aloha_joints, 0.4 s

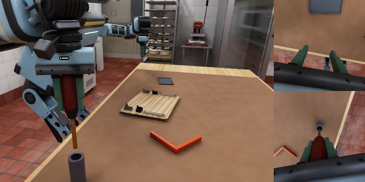R joints 137 78 -92 60 85 -105 48, 432 -699 240, 0 0 -100, -92 -38 0, 30. L joints 100 62 -59 127 92 -107 62, 406 285 182, 0 0 -100, -1 -100 0, 60. Torso joints 374. Base. Camera 662 -1072 426, -20 92 -35, 98 22 2
[1.749, 1.078, -1.025, 2.213, 1.598, -1.863, 1.086, 0.55, 2.392, 1.370, -1.612, 1.045, 1.492, -1.827, 0.842, 0.28, 0.374, 0.000, 0.000, 0.000]

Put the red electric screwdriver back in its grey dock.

[1.749, 1.079, -1.024, 2.214, 1.598, -1.862, 1.085, 0.55, 2.373, 1.380, -1.613, 1.062, 1.500, -1.808, 0.850, 0.00, 0.374, 0.000, 0.000, 0.000]
